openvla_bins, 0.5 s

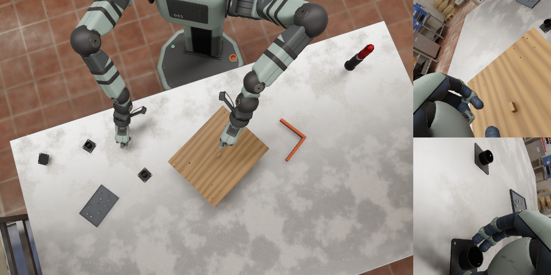R -350 2 1416, -28 15 95, 1 99 -15, 34, tips 12 16 105, 20 63 105, 5 63 105, -8 33 55. L 71 -1 1189, 1 16 99, 45 -88 14, 16, tips 14 -19 91, 14 -59 92, 6 -36 62, -8 -34 55. Base. Camera 1418, 0 -15 -99

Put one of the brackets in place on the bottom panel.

127 128 130 128 128 128 79 128 133 128 128 123 128 128 123 127 128 128 128 128 128 128 128 128 128 49 128 128 128 128 128 128 128 128 128 128 128 128 128 128 128
